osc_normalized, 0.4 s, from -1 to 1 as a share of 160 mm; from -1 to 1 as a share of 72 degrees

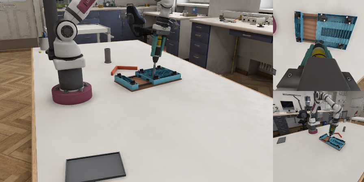R 418 22 910, -18 3 -98, 96 21 -17, 33. Camera -106 -1009 1186, 35 86 -38, 93 -38 0

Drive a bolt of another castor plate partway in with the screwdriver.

[0.081, 0.039, -0.013, -0.043, 0.083, 0.002, 0.98]
